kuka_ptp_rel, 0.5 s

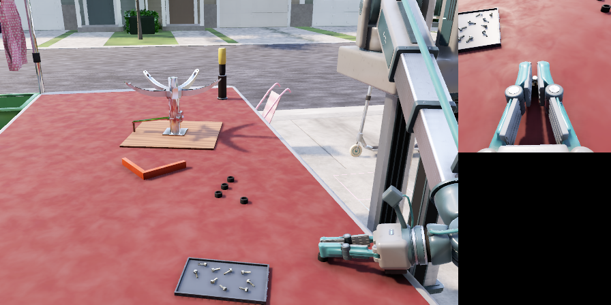R joints -71 65 178 180 -72 -95 -63, 481 588 28, 83 -50 -25, -52 -86 0, 6. Torso joints 694. Base. Camera 783 1169 456, -19 -91 -36, -98 20 0

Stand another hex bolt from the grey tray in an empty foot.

PTP_REL {A1 -0.08, A2 0.12, A3 -0.5, A4 -0.5, A5 0.02, A6 -0.11, A7 -0.10}
GRIP(20.3)
